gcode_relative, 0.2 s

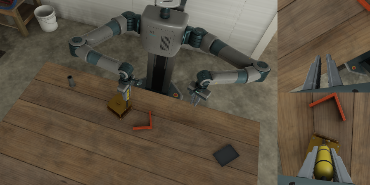R 540 -87 221, 0 1 -100, 98 -18 0, 31. L 446 331 218, 0 0 -100, -36 -93 0, 14. Base. Camera 1307 218 1468, -54 -16 -82, -32 95 2

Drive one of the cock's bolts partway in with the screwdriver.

T1 G91 G1 X0.8 Y1.4 Z-0.4 A0.0 B0.0 C0.0 S0.0
